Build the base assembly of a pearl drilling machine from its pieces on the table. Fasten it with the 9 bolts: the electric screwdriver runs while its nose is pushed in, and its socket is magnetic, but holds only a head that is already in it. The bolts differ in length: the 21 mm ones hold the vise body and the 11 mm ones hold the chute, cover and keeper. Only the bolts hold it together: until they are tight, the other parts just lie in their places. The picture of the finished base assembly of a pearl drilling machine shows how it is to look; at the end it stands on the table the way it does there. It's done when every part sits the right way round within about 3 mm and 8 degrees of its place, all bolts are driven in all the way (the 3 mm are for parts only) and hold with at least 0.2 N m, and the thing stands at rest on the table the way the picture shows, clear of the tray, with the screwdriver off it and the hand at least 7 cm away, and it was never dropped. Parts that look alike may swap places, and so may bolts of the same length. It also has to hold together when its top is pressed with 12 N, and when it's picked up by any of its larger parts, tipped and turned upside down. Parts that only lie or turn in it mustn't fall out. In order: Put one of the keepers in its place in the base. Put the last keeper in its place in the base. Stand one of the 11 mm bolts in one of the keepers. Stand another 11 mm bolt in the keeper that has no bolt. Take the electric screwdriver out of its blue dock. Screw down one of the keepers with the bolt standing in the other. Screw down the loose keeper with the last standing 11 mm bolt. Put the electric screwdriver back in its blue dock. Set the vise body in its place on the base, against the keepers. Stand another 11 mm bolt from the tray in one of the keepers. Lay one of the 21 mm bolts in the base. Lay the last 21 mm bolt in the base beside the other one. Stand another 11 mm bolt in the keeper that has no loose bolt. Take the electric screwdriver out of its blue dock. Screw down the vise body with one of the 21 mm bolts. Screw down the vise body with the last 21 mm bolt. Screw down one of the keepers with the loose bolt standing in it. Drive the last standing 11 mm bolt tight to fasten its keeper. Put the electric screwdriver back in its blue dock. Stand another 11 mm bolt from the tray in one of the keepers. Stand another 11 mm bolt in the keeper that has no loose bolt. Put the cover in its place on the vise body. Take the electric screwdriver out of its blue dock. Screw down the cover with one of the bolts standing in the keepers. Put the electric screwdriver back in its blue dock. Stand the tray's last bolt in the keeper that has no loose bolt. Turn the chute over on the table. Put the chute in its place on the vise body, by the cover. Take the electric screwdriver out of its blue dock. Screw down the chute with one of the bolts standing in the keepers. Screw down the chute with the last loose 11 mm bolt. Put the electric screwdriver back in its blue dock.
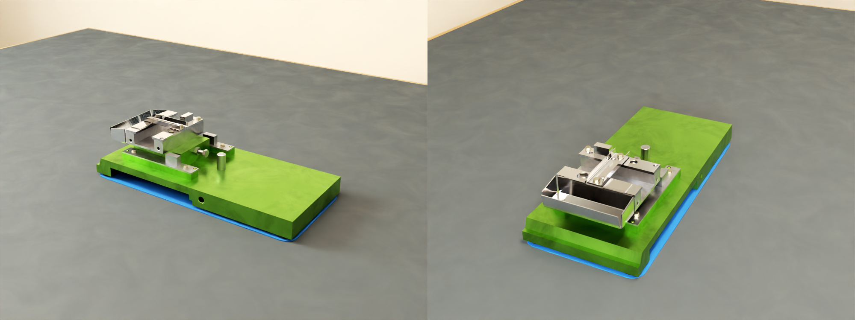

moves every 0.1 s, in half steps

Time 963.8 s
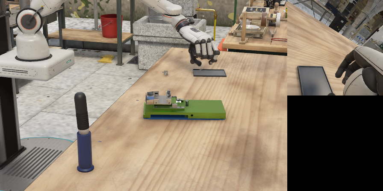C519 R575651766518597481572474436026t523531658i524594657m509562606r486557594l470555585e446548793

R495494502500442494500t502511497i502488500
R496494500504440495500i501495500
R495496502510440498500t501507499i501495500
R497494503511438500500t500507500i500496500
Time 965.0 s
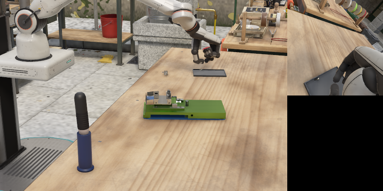C519 R574651771503600502586496550000t525551654i526581656m509561603r486557593l470556584e449556771

R500506504492478510500m500500502r499500501l500500501
R499504502496488505500l500500501
hold
hold
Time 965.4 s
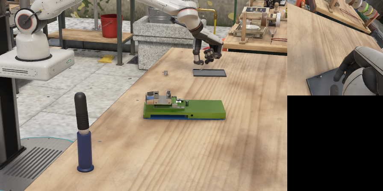C519 R574653771500600499582501557001t524550654i526583656m509561605r486557594l470556585e452562771

hold
hold
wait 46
B502500500
B512500500
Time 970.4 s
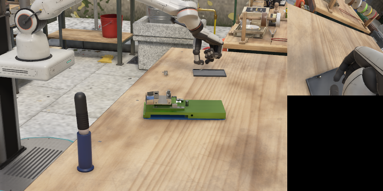C519 R575652771500600499582500557001t524550654i526583656m509561605r486557594l470556585e453562771

B526500499
B534500499
B530500499
B516500500
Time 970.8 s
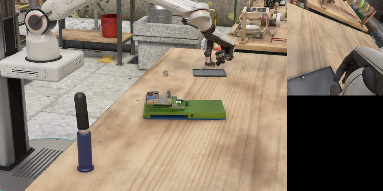C519 R587653766499600499582501557001t524550654i526583657m509561605r486557594l470556585e464562767

hold
hold
hold
hold
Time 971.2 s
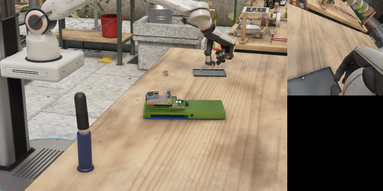C519 R587652767500600499582500557001t524550654i526583657m509561605r486557594l470556585e465561767

hold
hold
R498496499
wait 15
Ri500501500
R497494501503506497500t500494500i499506500
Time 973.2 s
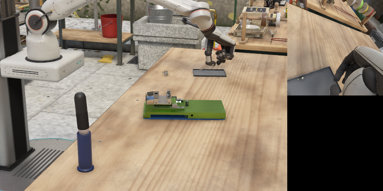C519 R587652767500600499582500557001t524550654i526583657m509561605r486557594l470556585e465562767

R497490503510518491500t500488501i498512500
R496486505516530487500t499484502i498515500
R495488502518540484500t495484508i497516508
R493488501514548482500t496486515i497516518
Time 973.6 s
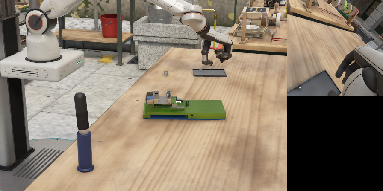C519 R587650768509599509592488538026t523534658i523600659m509561605r486557594l470556585e459552767

R491490501510554482500t499489517i499508517
R492492503505556487500t503492513
R489496506500560489500t501496506i500503504
R487496510495558491500t500498502
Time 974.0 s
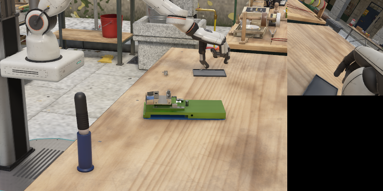C519 R587648769524597507597476495044t523521676i522610677m509561605r486557594l470556585e451541774

R485500511493554497500t501499500
R485502511493552501500t502499500
R482506512493554506500t499499500
R483506515494556508500
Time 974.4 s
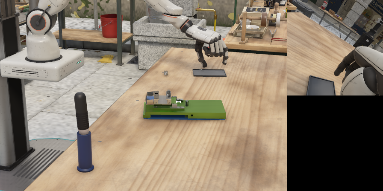C519 R584649769524597494587475458047t523520676i521613678m509561605r486557594l470556585e450539784

R485508515495552511500
R487510516497544512500
R489512517500534511500
R491512516501522507500
